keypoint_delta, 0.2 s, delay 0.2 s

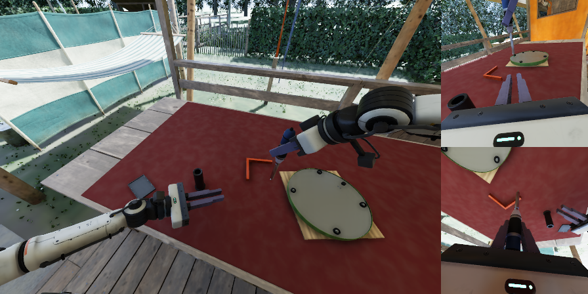R 189 338 340, -31 83 47, -84 0 -55, 31. L -5 486 262, 92 20 32, 33 0 -94, 15. Base. Camera 596, 0 69 72, 100 0 0

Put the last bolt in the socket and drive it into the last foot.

R576503524503500493551500534 L500500500500500500500500500 B500500500
